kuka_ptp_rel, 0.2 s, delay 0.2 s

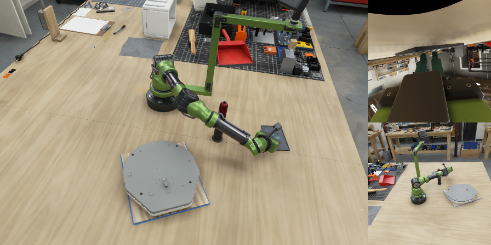R joints -25 80 57 67 -12 65 59, 164 538 28, -73 49 -47, -55 -83 0, 14. Camera 1027 251 896, -70 -10 -70, -18 98 5

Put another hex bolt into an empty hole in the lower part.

PTP_REL {A1 -0.07, A2 0.14, A3 -0.06, A4 -0.06, A5 0.03, A6 -0.08, A7 -0.08}
